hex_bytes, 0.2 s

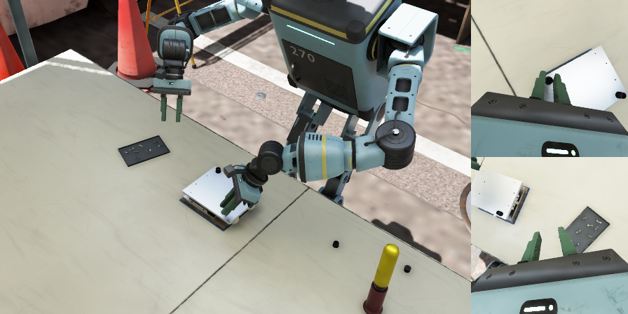R -198 991 1288, -6 82 -56, -99 0 12, 35. L -23 1059 971, -57 82 -8, -14 0 99, 16. Base. Camera 1136, 0 67 74, 100 0 0

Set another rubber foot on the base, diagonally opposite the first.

800800800800800800AFB7F080082C800800800E6C800800800
